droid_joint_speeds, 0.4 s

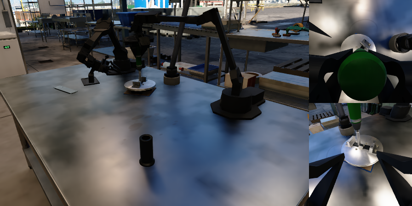R joints 36 40 71 55 100 61, 320 -75 119, -77 44 -46, 50 87 -2, 64. L joints 67 24 65 15 78 -44, 221 -29 198, -14 -31 -94, -94 33 3, 30. Camera 915 945 438, -58 -71 -40, -77 64 -3

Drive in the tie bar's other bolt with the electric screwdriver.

[0.00, 0.00, 0.00, 0.00, 0.00, 0.00, 0.04, -0.01, 0.03, -0.13, -0.01, 0.12, 0.02, 0.70]
